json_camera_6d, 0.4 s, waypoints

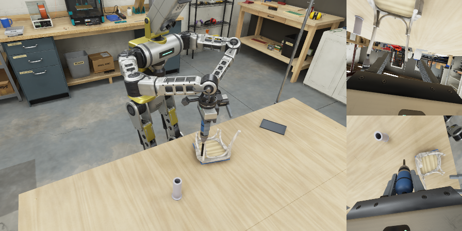R 130 56 932, 0 80 60, -15 -59 79, 35. L 260 6 1184, 21 86 -46, 97 -13 19, 80. Base. Camera 907, 2 -80 -60
{"right": {"position": [0.130, 0.056, 0.932], "rotation": [-0.989, 0.091, -0.114, -0.146, -0.592, 0.793], "gripper": 0.035}, "left": {"position": [0.260, 0.006, 1.184], "rotation": [-0.105, 0.486, 0.867, 0.973, -0.131, 0.192], "gripper": 0.080}, "base": [0.000, 0.000, 0.000]}

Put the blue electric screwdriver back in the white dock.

{"right": {"position": [0.060, 0.097, 0.876], "rotation": [-1.000, 0.001, -0.010, -0.009, -0.594, 0.805], "gripper": 0.025}, "left": {"position": [0.264, -0.001, 1.184], "rotation": [-0.106, 0.486, 0.868, 0.974, -0.127, 0.189], "gripper": 0.080}, "base": [0.000, 0.000, 0.000]}
